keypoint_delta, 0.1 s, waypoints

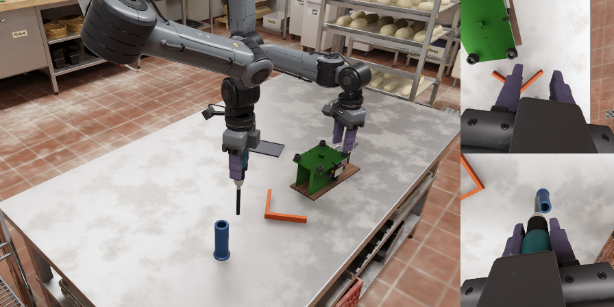R 27 561 818, 0 100 0, -38 0 -92, 34. L 342 615 1042, 0 100 0, 39 0 -92, 40. Base. Camera 1616, 1 53 85, 100 -1 0

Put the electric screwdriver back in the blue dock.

R461517502493501492504501508 L501500499499500501499500501 B500500500
